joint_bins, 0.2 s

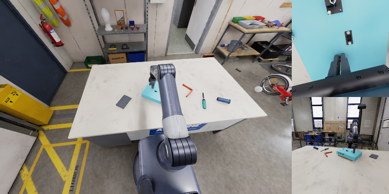R joints 0 76 43 0 60 -64, 686 3 80, -1 0 -100, -90 43 1, 6. Torso joints 586. Base. Head -6 54. Camera 15 146 842, 58 -6 -81, -10 -99 0

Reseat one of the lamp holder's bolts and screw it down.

128 128 128 128 128 214 0 128 128 128 128 128 128
